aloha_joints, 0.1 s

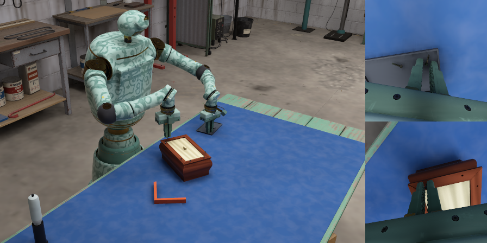R joints 80 39 -72 110 118 -123 -40, 474 -169 123, 1 0 -100, 50 86 0, 6. L joints 71 33 -74 91 99 -107 -107, 518 165 15, 0 0 -100, -28 -96 0, 14. Torso joints 258. Base. Camera 1489 -1600 1087, -49 75 -45, 83 55 2
[1.233, 0.570, -1.297, 1.588, 1.733, -1.875, -1.862, 0.12, 1.396, 0.689, -1.257, 1.917, 2.065, -2.150, -0.706, 0.06, 0.258, 0.000, 0.000, 0.000]

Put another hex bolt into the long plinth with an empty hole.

[1.227, 0.570, -1.297, 1.584, 1.725, -1.869, -1.868, 0.12, 1.392, 0.687, -1.256, 1.914, 2.060, -2.148, -0.709, 0.05, 0.258, 0.000, 0.000, 0.000]
